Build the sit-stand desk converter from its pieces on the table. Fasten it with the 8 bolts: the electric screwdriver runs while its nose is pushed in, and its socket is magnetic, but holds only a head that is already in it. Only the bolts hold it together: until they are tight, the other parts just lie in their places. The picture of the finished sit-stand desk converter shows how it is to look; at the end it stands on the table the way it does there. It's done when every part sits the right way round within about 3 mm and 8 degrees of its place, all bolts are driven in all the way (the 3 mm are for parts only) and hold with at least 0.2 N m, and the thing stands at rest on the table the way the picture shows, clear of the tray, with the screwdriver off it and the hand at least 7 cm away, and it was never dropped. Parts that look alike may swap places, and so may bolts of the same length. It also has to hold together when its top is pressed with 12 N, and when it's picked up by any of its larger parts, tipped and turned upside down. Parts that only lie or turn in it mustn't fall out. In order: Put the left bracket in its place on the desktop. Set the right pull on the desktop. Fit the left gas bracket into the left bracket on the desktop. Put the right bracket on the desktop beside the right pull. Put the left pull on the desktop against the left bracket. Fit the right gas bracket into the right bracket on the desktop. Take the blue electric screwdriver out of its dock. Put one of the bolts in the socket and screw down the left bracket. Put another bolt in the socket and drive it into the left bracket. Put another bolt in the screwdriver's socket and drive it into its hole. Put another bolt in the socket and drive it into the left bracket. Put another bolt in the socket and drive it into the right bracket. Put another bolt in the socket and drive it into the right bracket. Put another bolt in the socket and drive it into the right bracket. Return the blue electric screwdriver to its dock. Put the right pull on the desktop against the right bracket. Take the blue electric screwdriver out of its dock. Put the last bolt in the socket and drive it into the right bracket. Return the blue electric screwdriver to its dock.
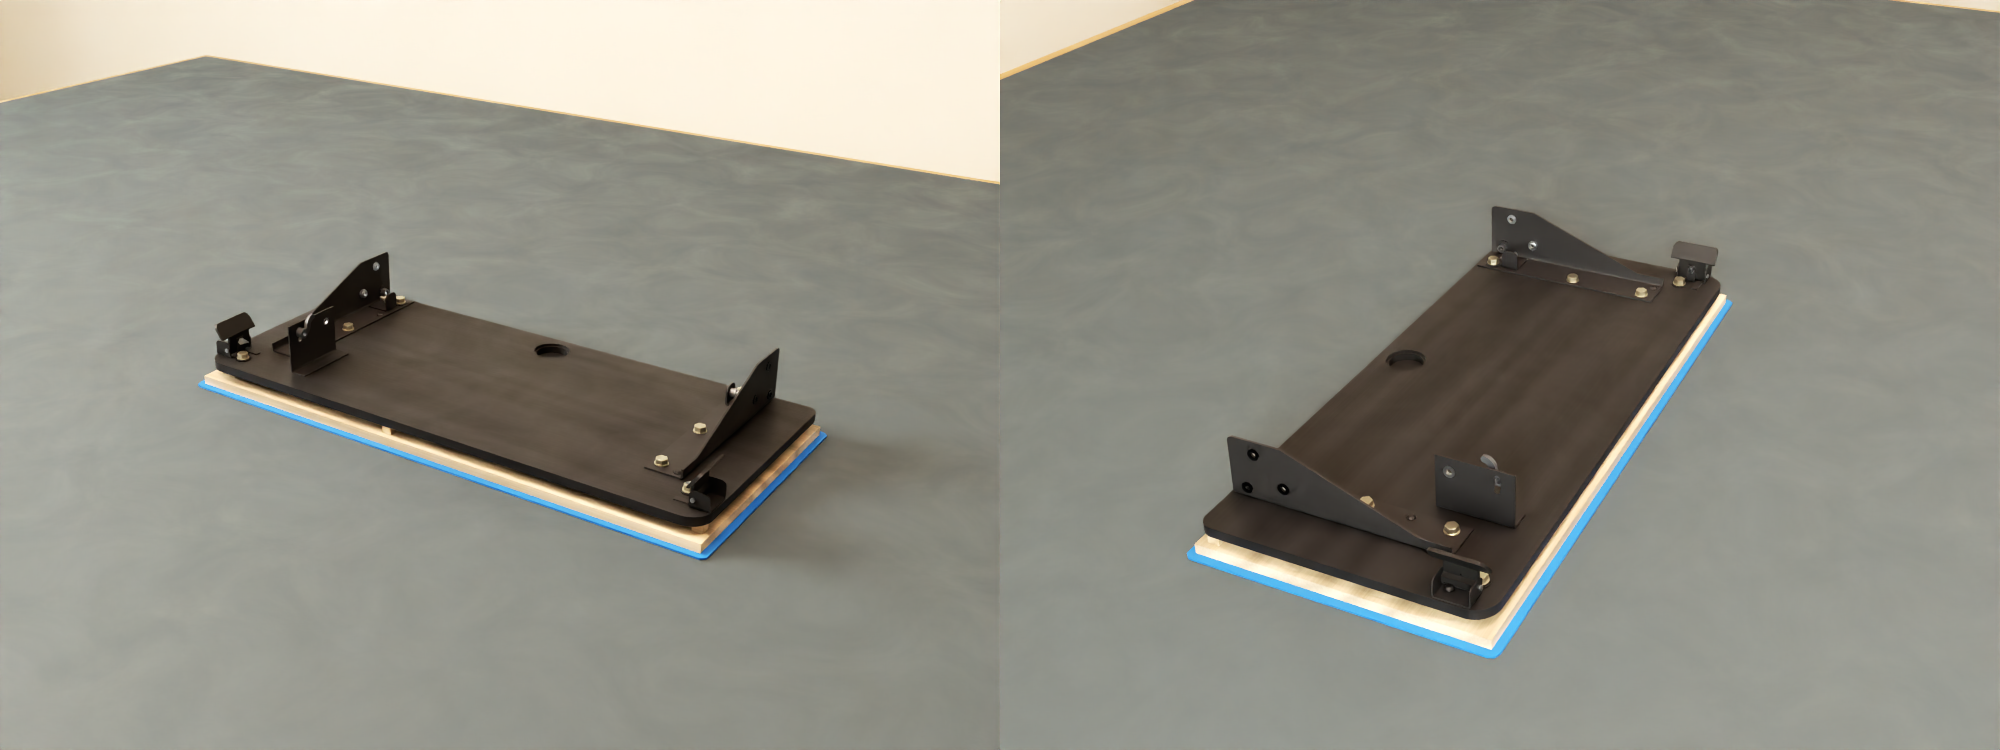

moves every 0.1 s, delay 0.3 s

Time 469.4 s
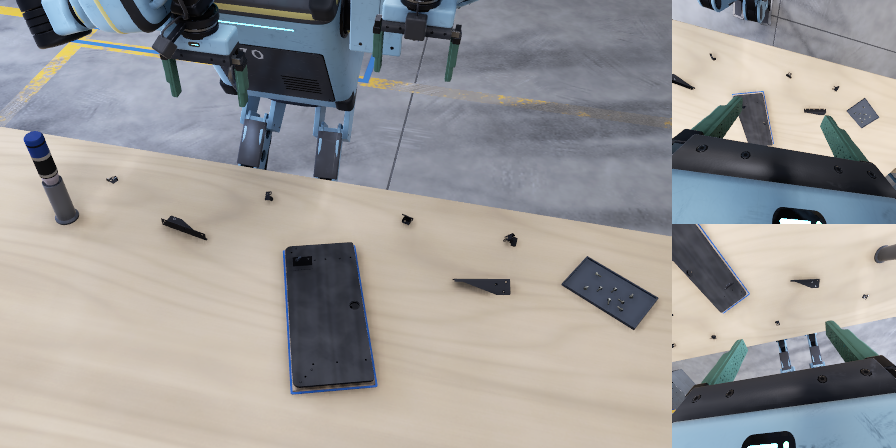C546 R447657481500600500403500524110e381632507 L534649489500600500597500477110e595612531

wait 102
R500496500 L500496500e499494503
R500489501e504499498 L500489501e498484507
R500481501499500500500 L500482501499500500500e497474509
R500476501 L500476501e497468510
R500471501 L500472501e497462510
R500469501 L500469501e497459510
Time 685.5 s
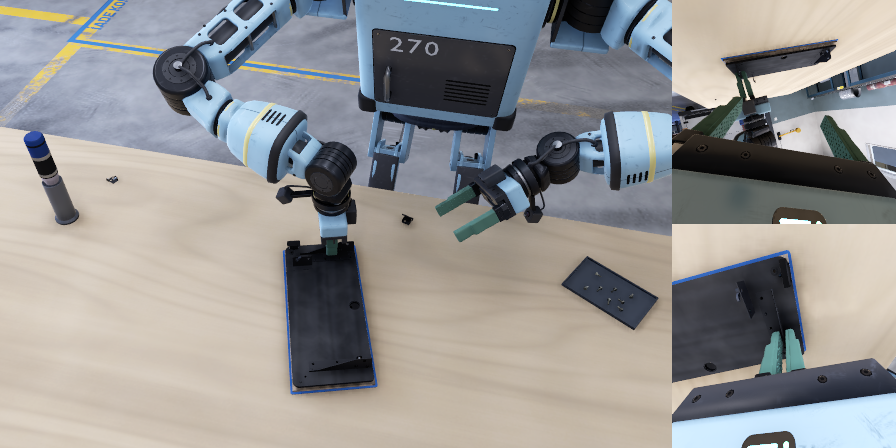C546 R499730459500600505490495599008e434658495 L549696445415543470511458410110e667645455

R500495500
R500493500
R500488499
R501482499
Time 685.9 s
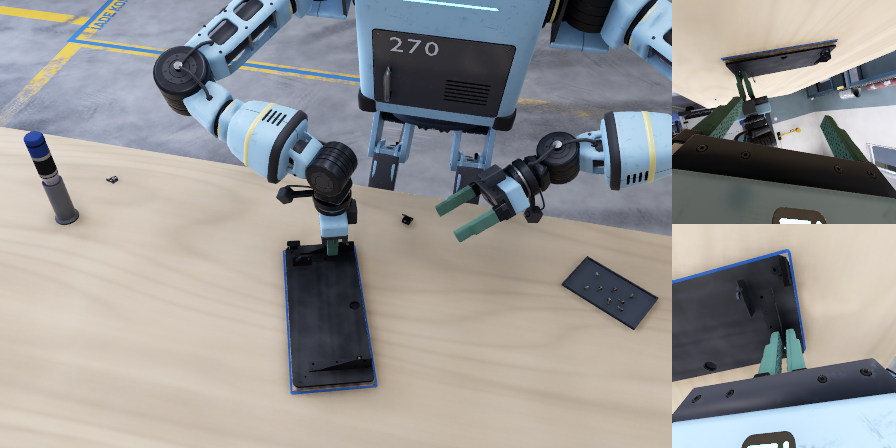C546 R499730459500600505490495599008e434658495 L549696445415543470511458410110e667645455

R502476501500502500500
R504470503500506501500
R507465504499510501536
R509461506498514502500
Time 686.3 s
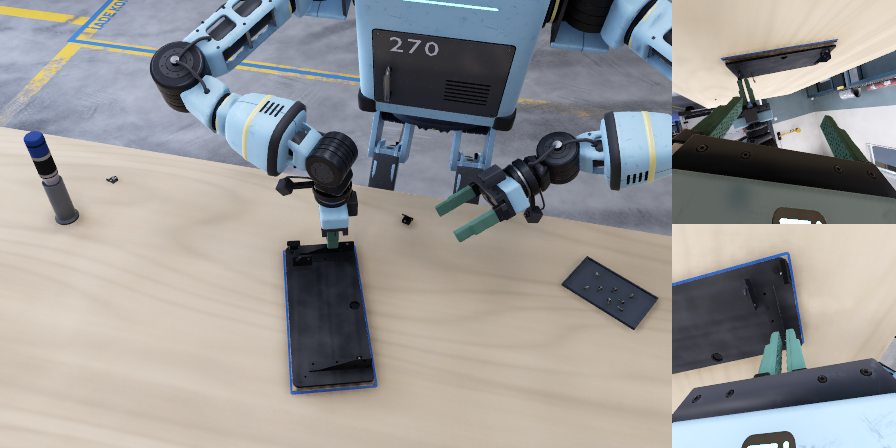C546 R500723459500600505491495599008e434655495 L549696445415543470511458410110e667645455

R511459507497518502500
R513460509497521502500
R514463511496523502500
R515468511495525502500e510486486
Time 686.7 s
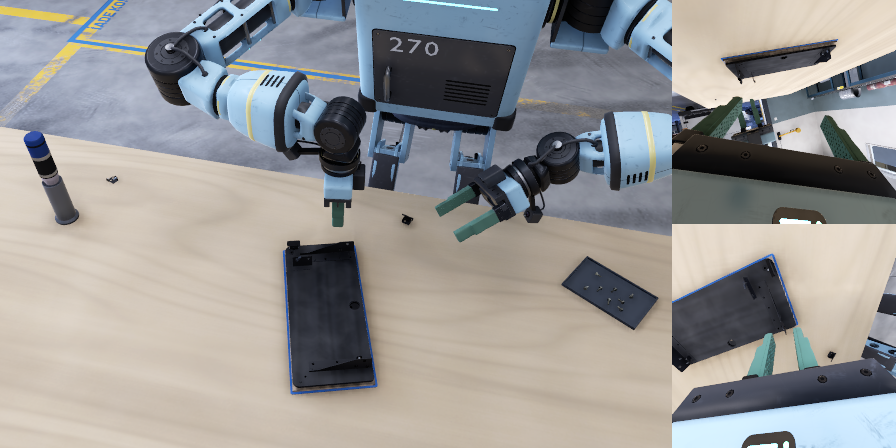C546 R503704462499600502513498599041e433648492 L549696445415543470511458410110e667645455

R517475511495527501500
R517483512495529501500
R518490513495529501500e516485484
R518494512494529500500e517482484
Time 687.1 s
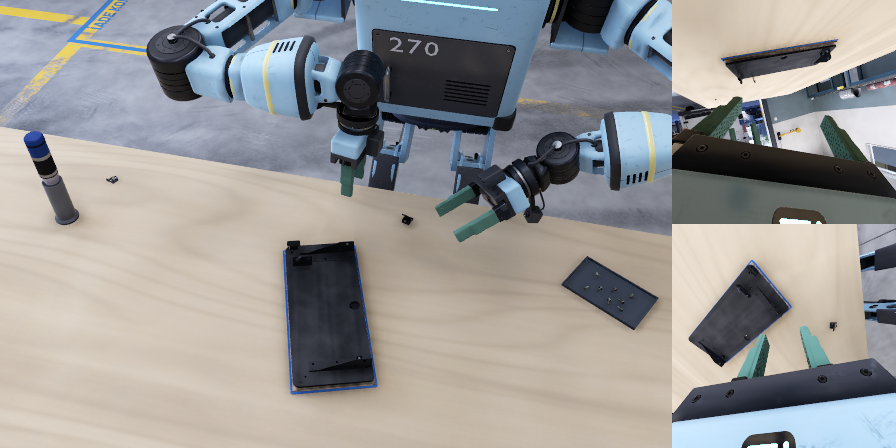C546 R509691466496600496544505590044e436644488 L549696445415543470511458410110e667645455

R518497511493530499500e518481484
R517500512493530499500
R517500512493530498500e523489485
R517500512493529497500e525485485
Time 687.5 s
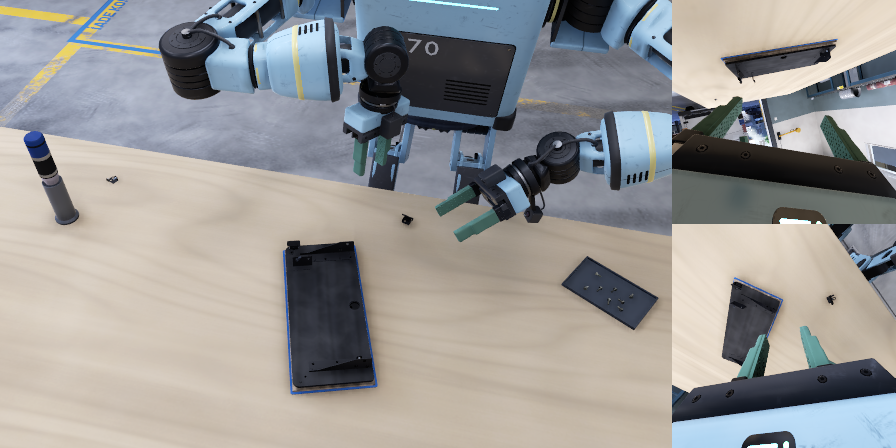C546 R517687471493599490578512561044e443638481 L549696445415543470511458410110e667645455

R517502511492528497500e527486485
R517506512492528497500e529490486
R516513511493526497500
R515522510494523497500e527511490
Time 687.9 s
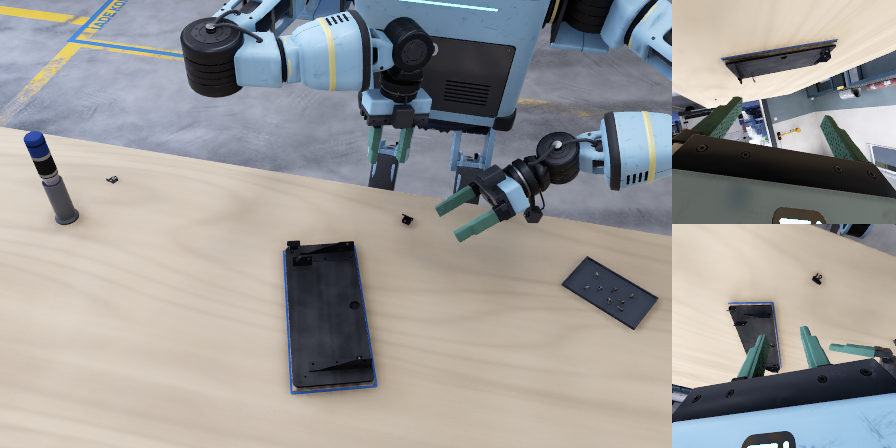C546 R525687476489598482597514520044e453632474 L549697445415543470511458410110e667645455

R513531509494520497500e528509491
R512538507494517497500e525514494
R511542507495516497500
R509542508495515497500
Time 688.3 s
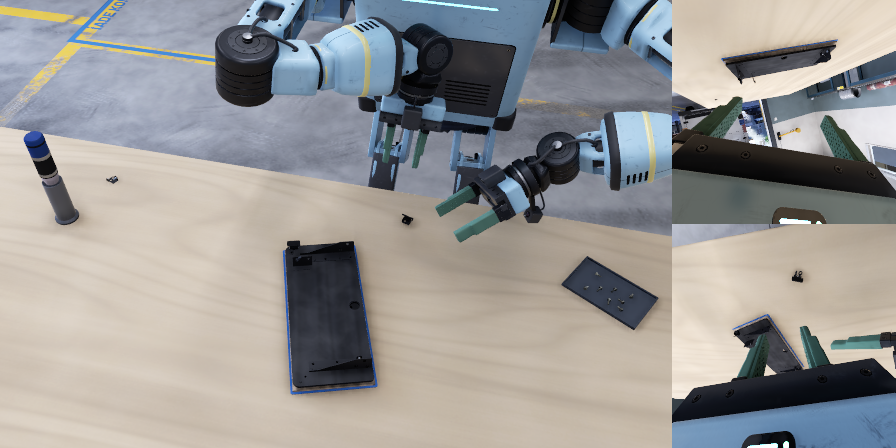C546 R532695481486596477598510481044e466632468 L549696445415543470511458410110e667645455

R507538506496513497500
R506532504496511497500e511525503
R505525503497508498500
R504516502498505499500
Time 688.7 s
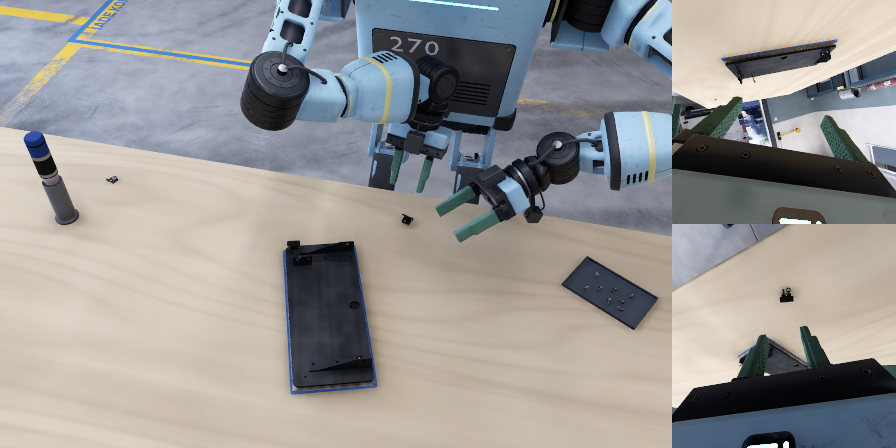C546 R536713484483595473591504458044e476643467 L549696445415543470511458410110e667645455

R501509501499503499500
R500504501
hold
hold
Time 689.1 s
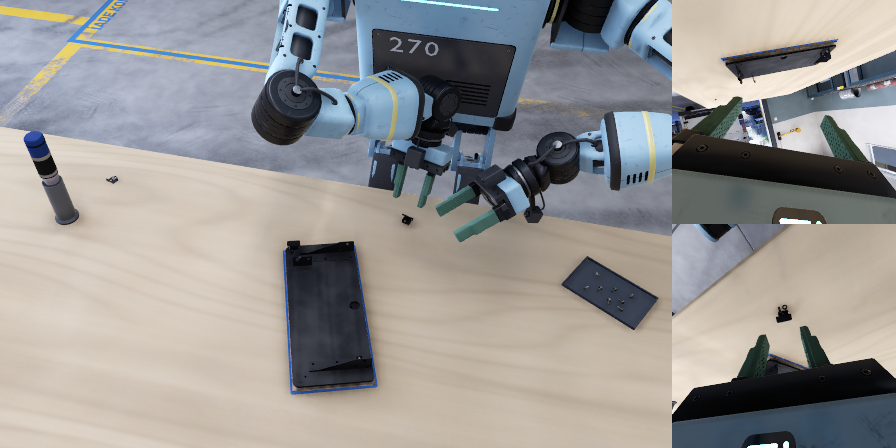C546 R538723485483594471585499448044e480653469 L549696445415543470511458410110e667645455

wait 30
R500501499500500500494
R500504499
R501508499500500501494
R501511499
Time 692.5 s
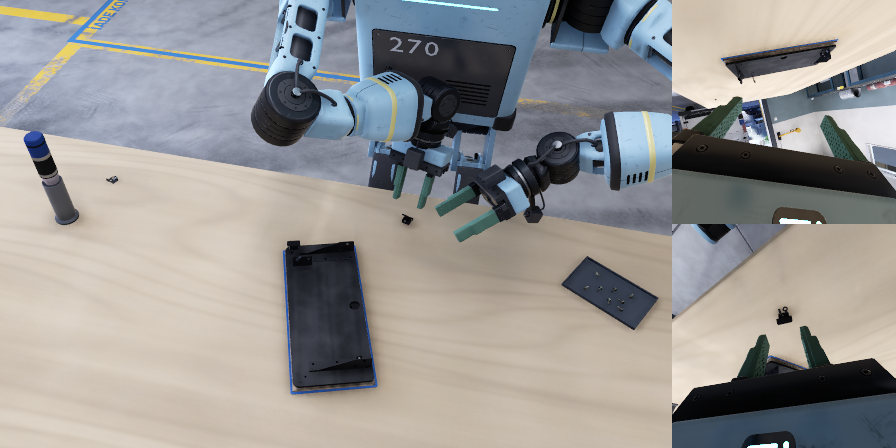C546 R538723485483594471585499448044e480653469 L549696445415543470511458410110e667645455

R501513498
R501514498
R500514499
R500511499500499500503
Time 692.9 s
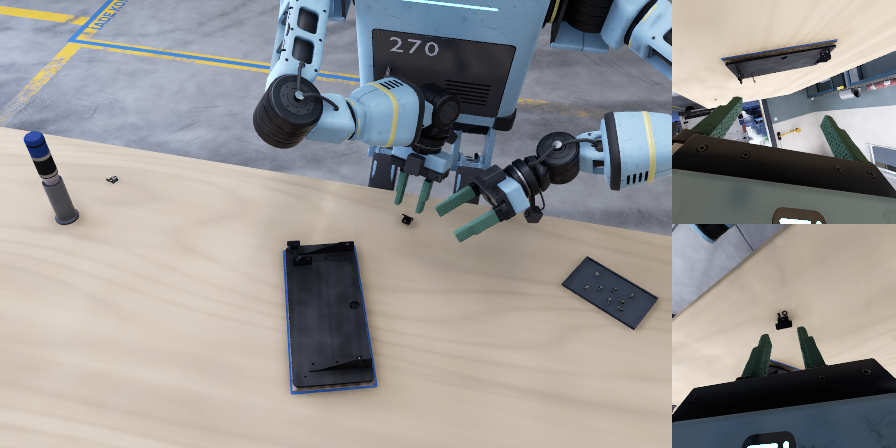C546 R538728484482594471585500448038e481656469 L549696445415543470511458410110e667645455

R500508499
R501506500
R500503500500501500496
hold
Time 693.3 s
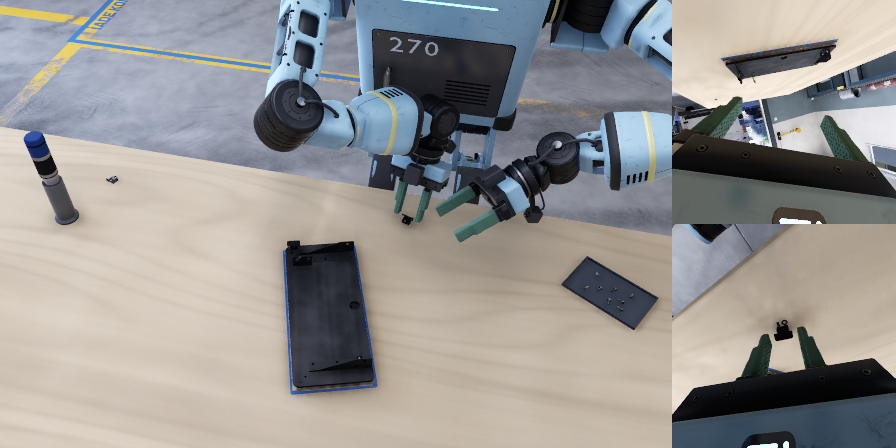C546 R538733484482594471586500449041e481658470 L549696445415543470511458410110e667645455

R500500500
hold
hold
hold
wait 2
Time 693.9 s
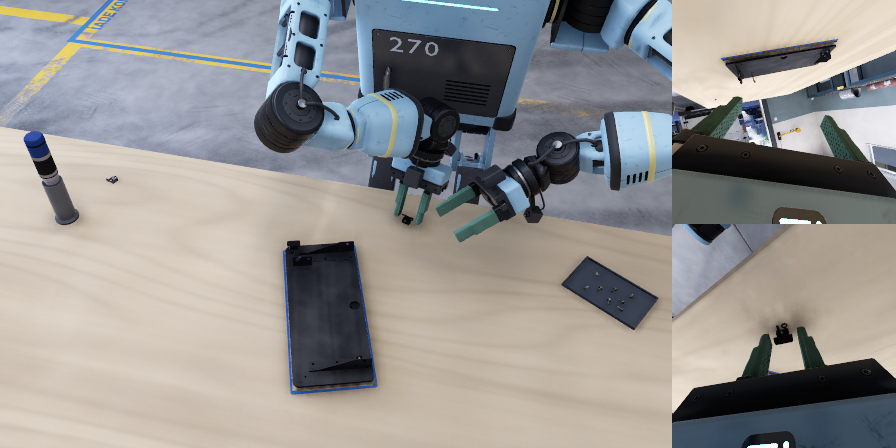C546 R538734484482594471585500448037e481659471 L549696445415543470511458410110e667645455

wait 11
R500500500500500500496
hold
hold
R500500500500500500496
hold
R500500500500500500496
hold
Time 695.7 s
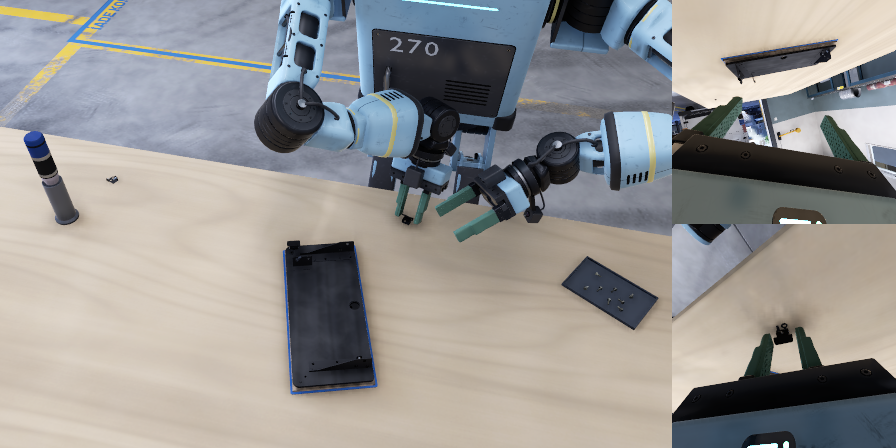C546 R538734484482594471585500448029e481659471 L549696445415543470511458410110e667645455

R500500500500500500496
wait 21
R500500500500500500504
R500498500
R500495500
R500491499e500492497
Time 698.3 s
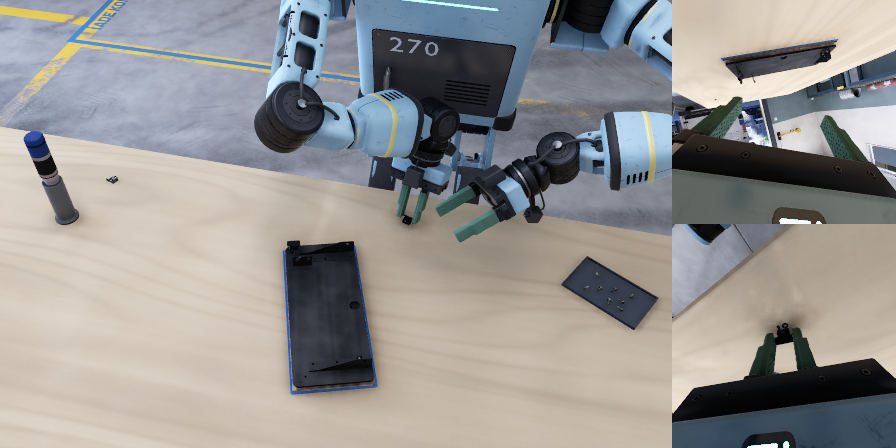C546 R538733484482594471585500448024e481659471 L549696445415543470511458410110e667645455

R499486498500499500500
R497480494
R494475489501498500500
R491472482501497500500
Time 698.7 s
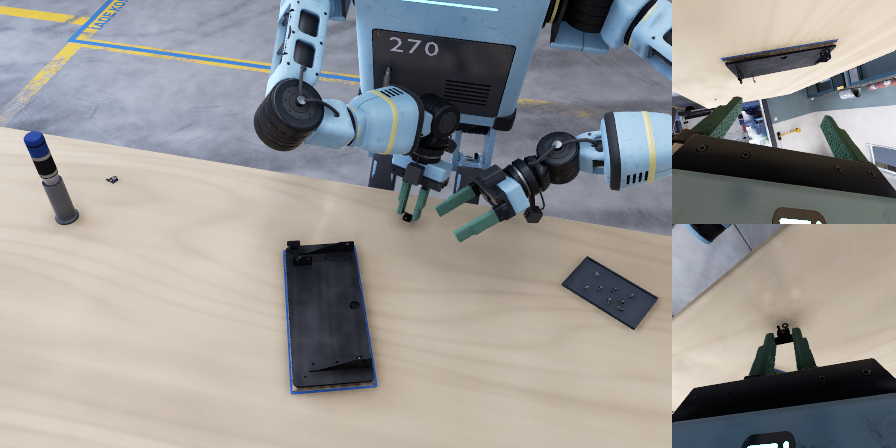C546 R538730484482594470585500448024e481657470 L549696445415543470511458410110e667645455

R488472477500496500500e478470497
R485474471500494499500
R483477466500493499500
R480481462501493500500
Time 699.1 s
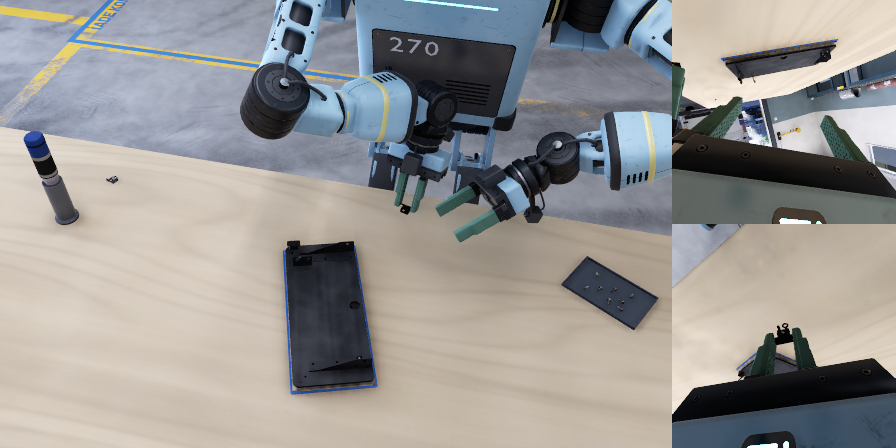C546 R535719478484594471587500451024e476649468 L549696445415543470511458410110e667645455

R479484460500493500500e470475509
R478487459500492499500
R477490459500492499500
R477493458500492500500
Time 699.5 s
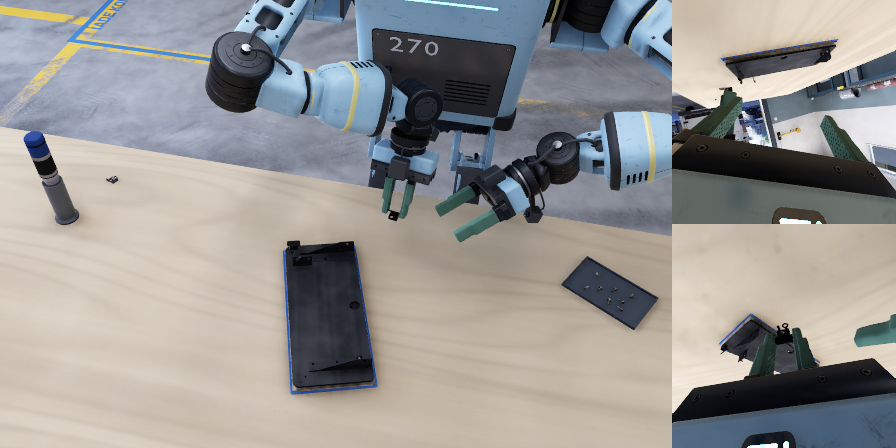C546 R527710462487595470592500461024e463636470 L549696445415543470511458410110e667645455

R477495456499492500500e483489509
R478498456499492499500
R478500457500492500500
R478501458499492500500
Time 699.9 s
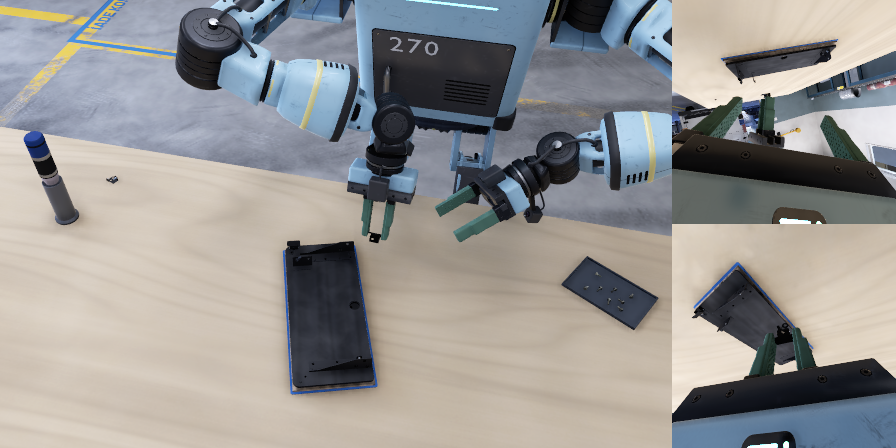C546 R517706444492595469596499472024e451629475 L549696445415543470511458410110e667645455

R477502460499492499500e494499504
R477504459499491499500
R476505457499491500500
R476508458499492500500
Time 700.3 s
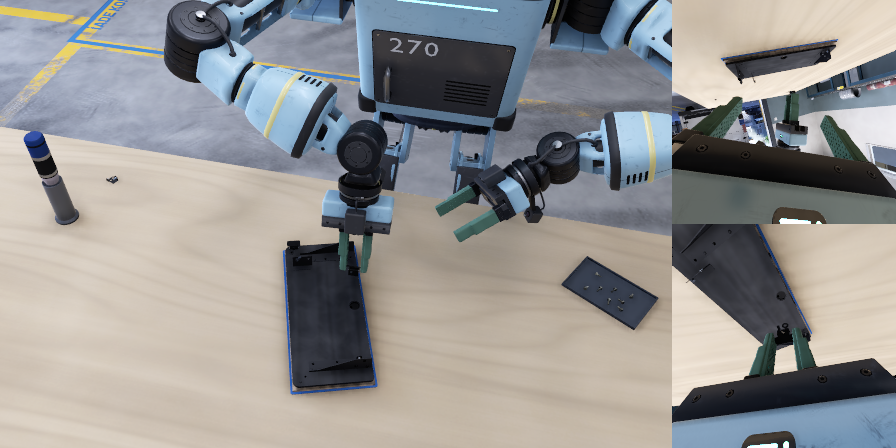C546 R507706425496595468599499484024e446628478 L549696445415543470511458410110e667645455

R478512459499492500500
R480517461499492500500
R482520464499493500500
R485520471499495500500
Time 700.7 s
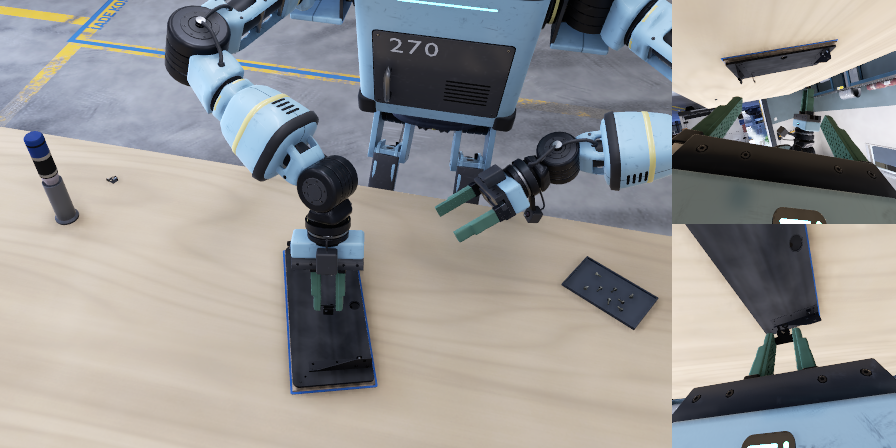C546 R495709404502594467600498499024e447632478 L549696445415543470511458410110e667645455

R489518479499496500500
R494514487499497500500
R496508492499498500500
R499504497
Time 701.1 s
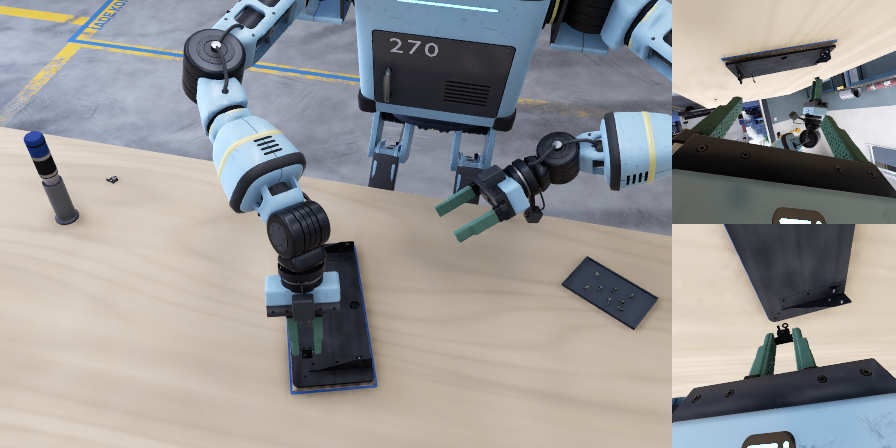C546 R489717392504594466600498507024e452638475 L549696445415543470511458410110e667645455

hold
hold
hold
hold
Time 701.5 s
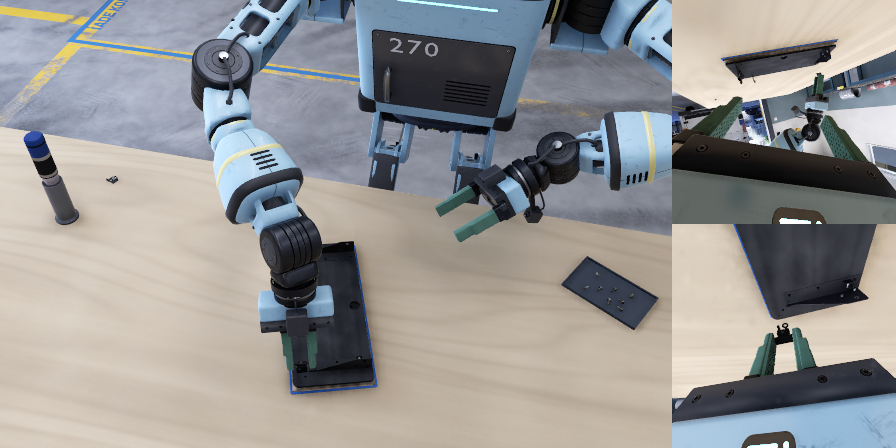C546 R487720389505594466600498509024e454642474 L549696445415543470511458410110e667645455

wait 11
R500501500
R499504499
R499507499
R500510499500500501500
R500511499
R500511499
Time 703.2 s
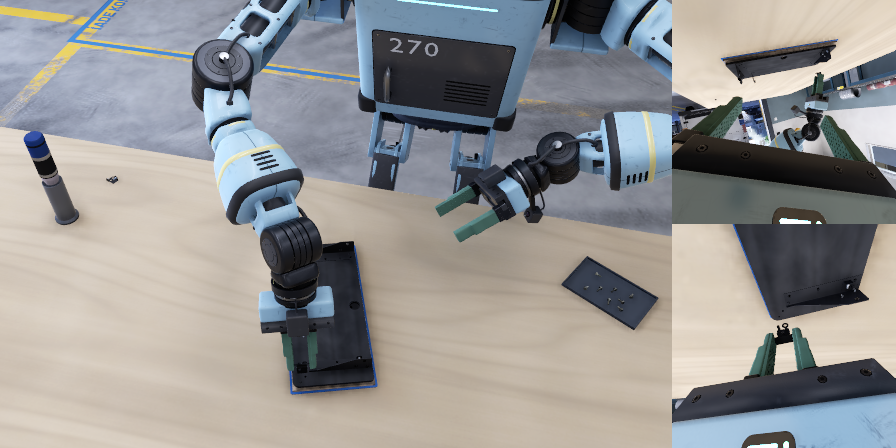C546 R487721389505594466600498509024e455643474 L549696445415543470511458410110e667645455

R500509499
R500506499
R500503499
hold
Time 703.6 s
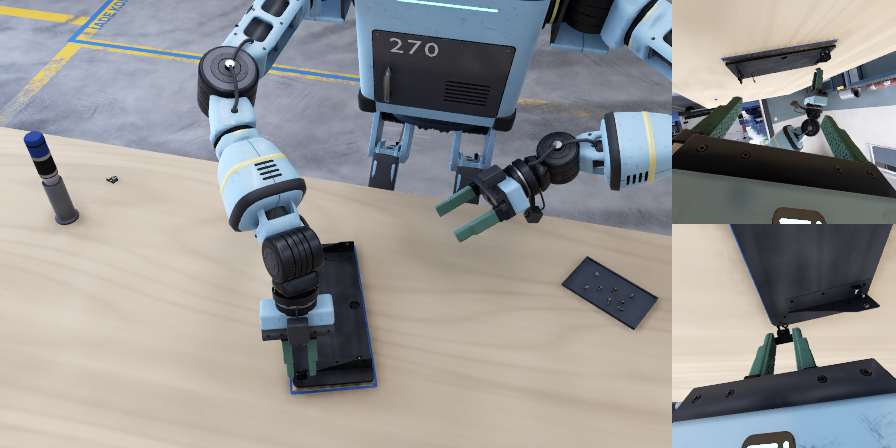C546 R487726388505594466600499509024e457646474 L549696445415543470511458410110e667645455

hold
hold
hold
hold
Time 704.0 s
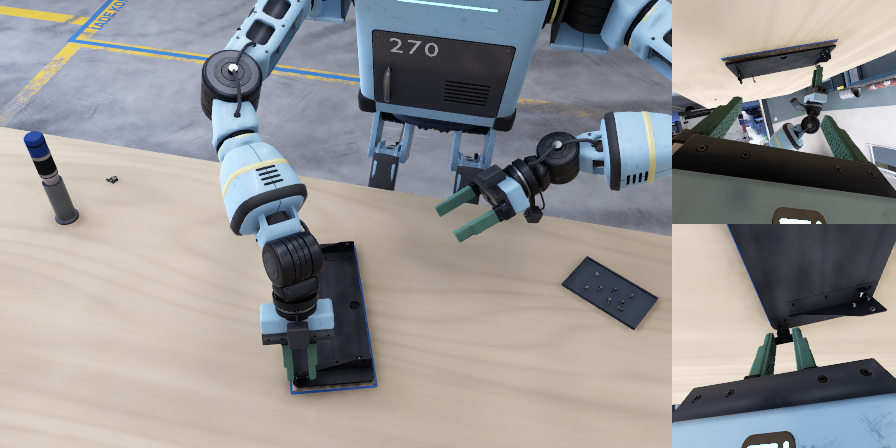C546 R487727388505594466600499509024e458647474 L549696445415543470511458410110e667645455

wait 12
R500501500
R500502500
R501503500
R501502500500501500500
R501502501
hold
R500501500
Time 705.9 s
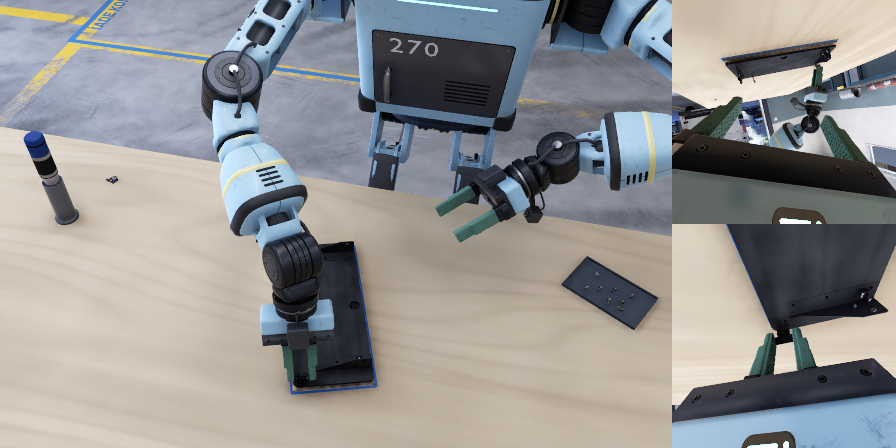C546 R487728388505594466600498509024e458647474 L549696445415543470511458410110e667645455

R499501500
R500502500
R500502500
hold
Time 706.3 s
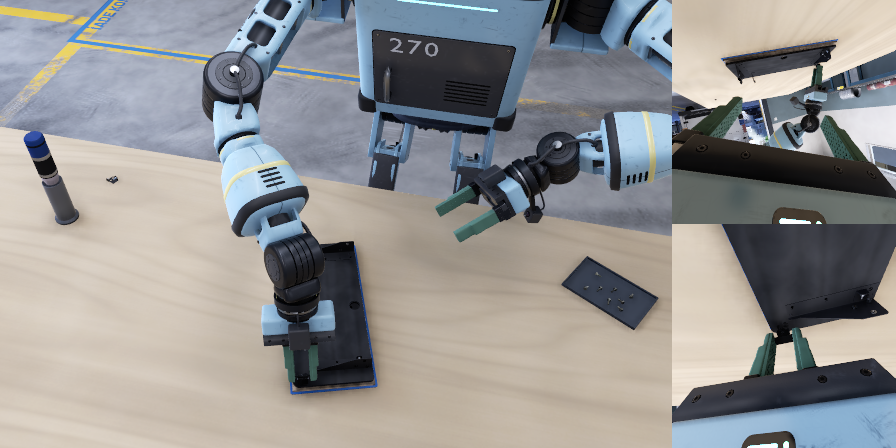C546 R487729388504594466600499508024e458647473 L549696445415543470511458410110e667645455

R500501500
R500502500
R500500500
hold
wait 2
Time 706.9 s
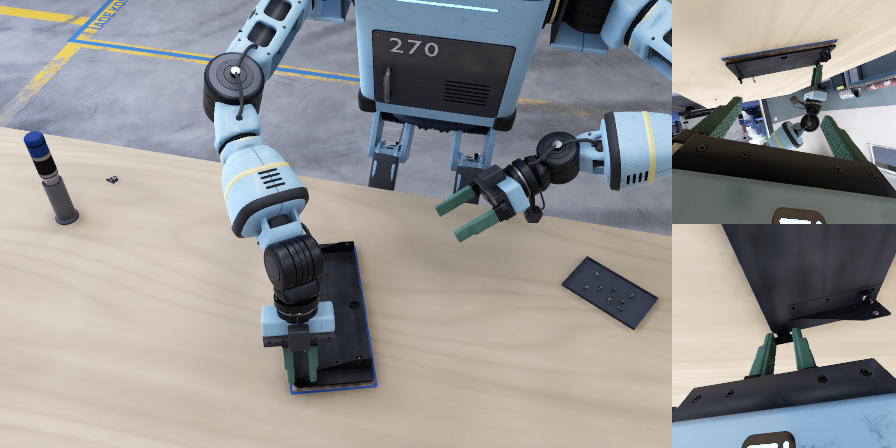C546 R487729388504594466600499508024e459648473 L549696445415543470511458410110e667645455

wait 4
R500501500
hold
hold
R501501500
hold
R501502501
R499501501
hold
R498500500
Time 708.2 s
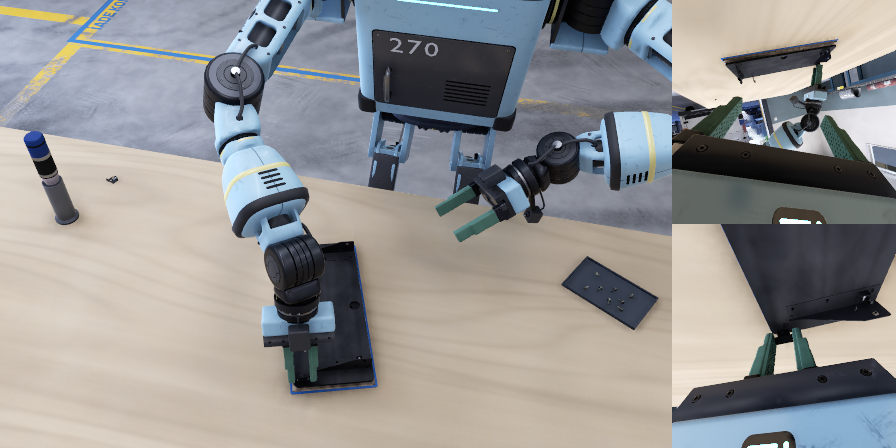C546 R487729388504594466600499508024e459648473 L549696445415543470511458410110e667645455

R498500499500500500500
R498501498
R499501498
R500501498
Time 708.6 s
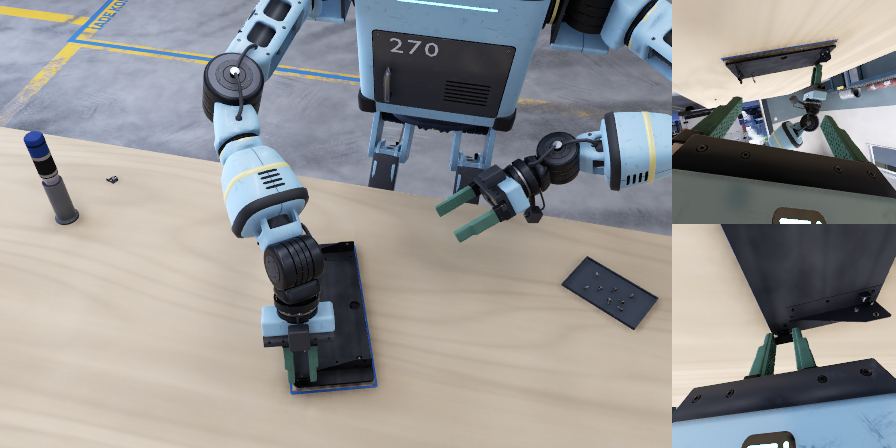C546 R487729388504594466600498508024e458648474 L549696445415543470511458410110e667645455

R501501498
R501501499
R501501500
R501501501
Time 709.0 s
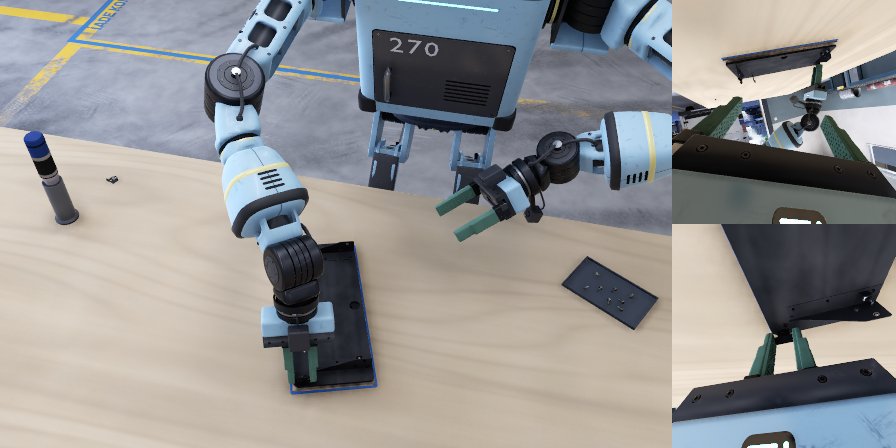C546 R487729388504594466600498508024e459648474 L549696445415543470511458410110e667645455

R500501501
hold
R499501499
hold
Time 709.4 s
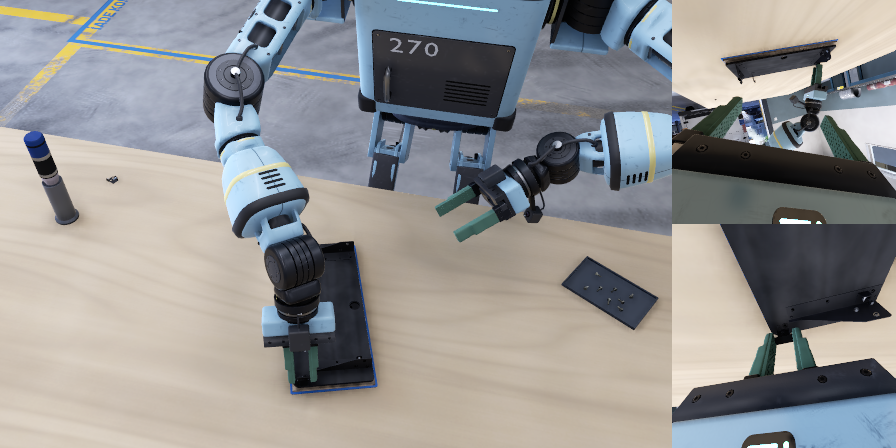C546 R487729388504594465600499508024e458648474 L549696445415543470511458410110e667645455

hold
hold
hold
hold
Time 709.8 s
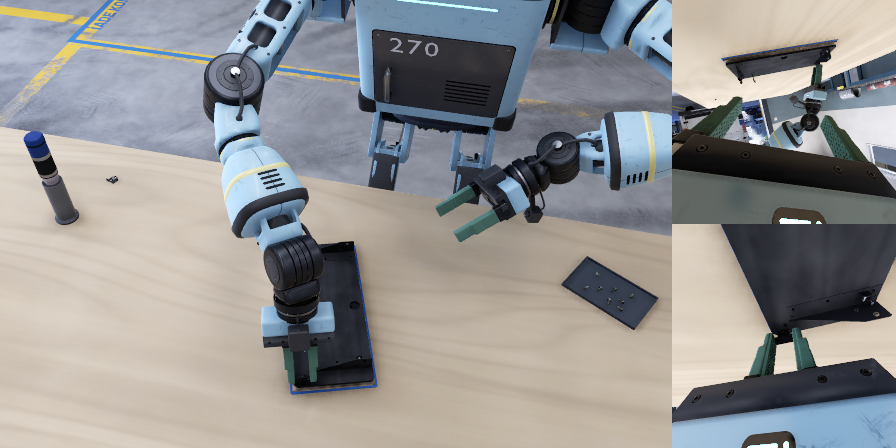C546 R487729388504594465600498508024e458648474 L549696445415543470511458410110e667645455

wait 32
R500501499500500500515
R500501499500500500509
hold
hold
R500498500
R500497500
R499496500
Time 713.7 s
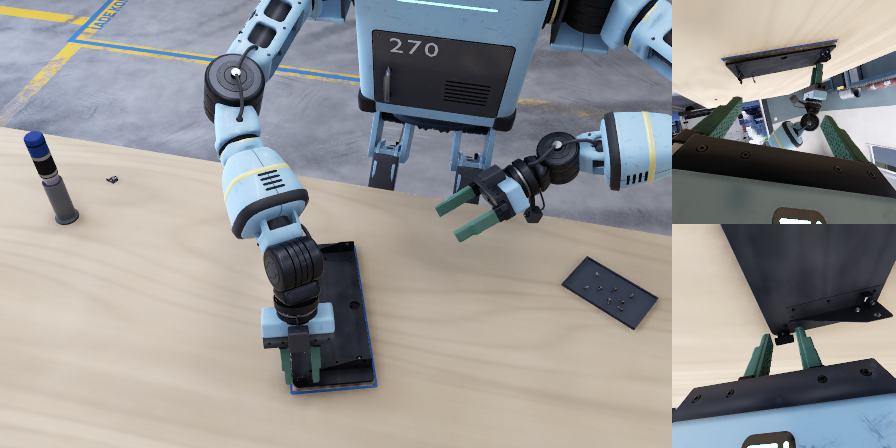C546 R487730388505594466600498508033e459648474 L549696445415543470511458410110e667645455

R500493500
R500488501
R500482502
R499479506500500500511
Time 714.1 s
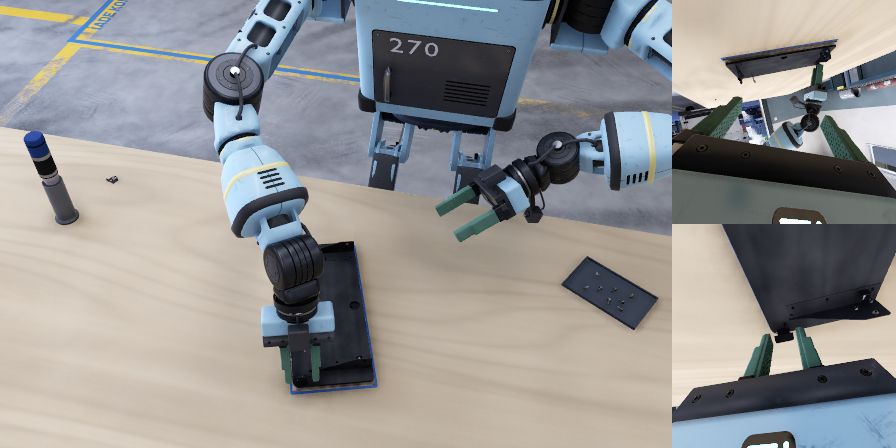C546 R487728388504594466600498508033e458647474 L549696445415543470511458410110e667645455

R500480514501501500500
R500484523502503499500
R498489531502504499500
R494495538502504499500
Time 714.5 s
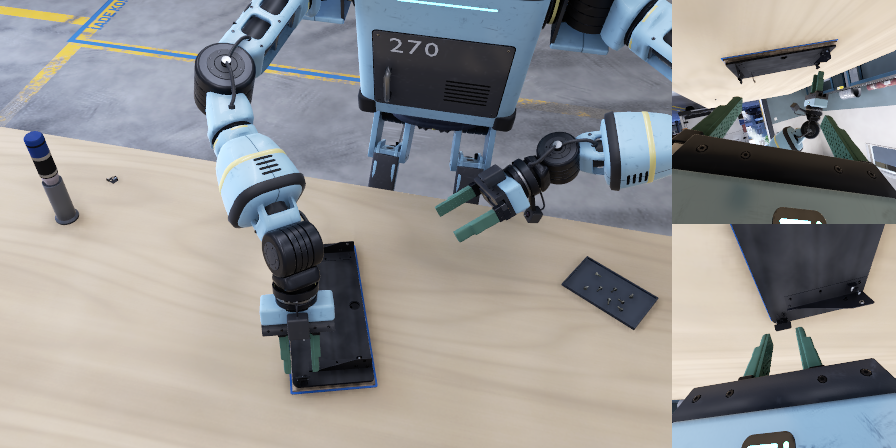C546 R487721389504594465600498508037e454643474 L549696445415543470511458410110e667645455

R490500543503505498500
R487503547504506498500e470493524
R484504549504506498500
R482504549503506498500
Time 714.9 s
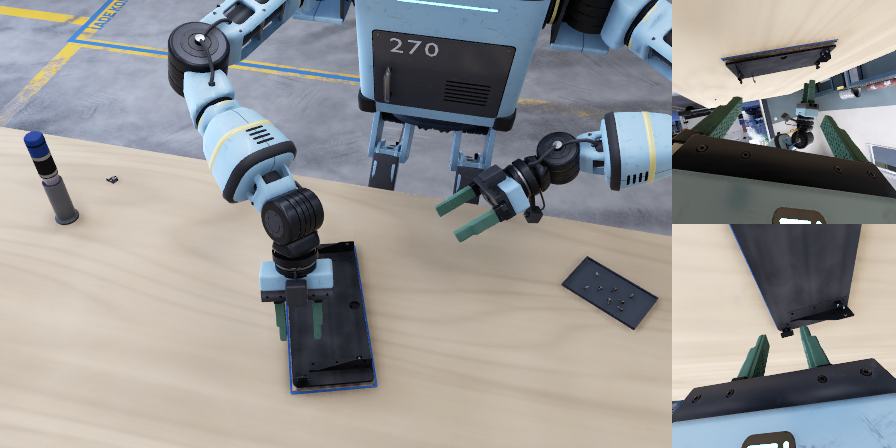C546 R486716402504594467600497503044e443637480 L549696445415543470511458410110e667645455

R481506550504506499500
R480505549504506499500e475497532
R480504547504506498500
R479503547504506498500
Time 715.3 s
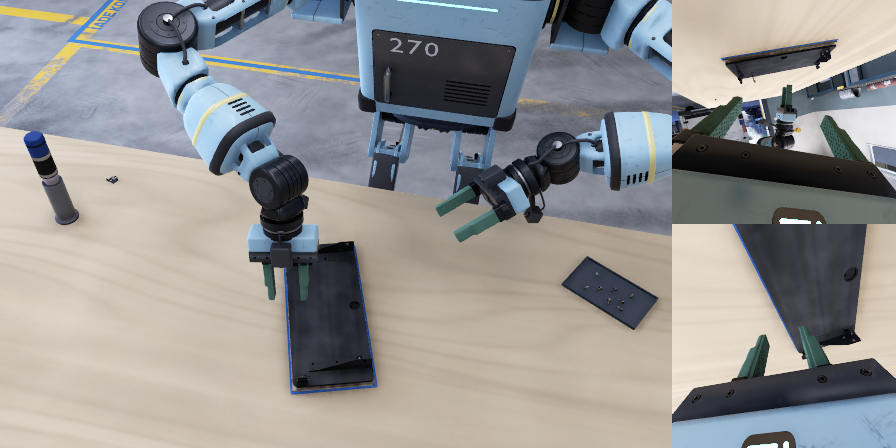C546 R478718426503596472600494492044e427635496 L549696445415543470511458410110e667645455

R478502547504507499500
R477501545504507499500e482496540
R474501542504506499500
R471501540503506499500
